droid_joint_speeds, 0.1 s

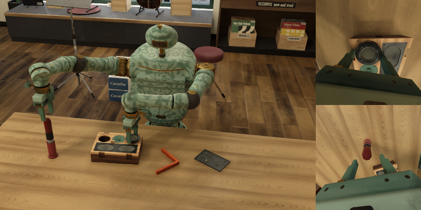R joints 136 35 -121 33 -111 127 41, 654 -457 241, 0 1 -100, -100 4 0, 64. L joints 107 -5 -85 73 -133 117 119, 534 -87 78, 1 1 -100, 99 -16 1, 74. Torso joints 154. Base. Camera 1926 266 1089, -85 -14 -50, -17 99 1

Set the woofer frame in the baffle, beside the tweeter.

[0.00, 0.01, 0.00, 0.01, 0.00, 0.00, 0.01, 0.42, -0.02, -0.01, -0.01, -0.02, -0.01, -0.02, 0.00, 0.42, 0.000, 0.000, 0.000, 0.00]
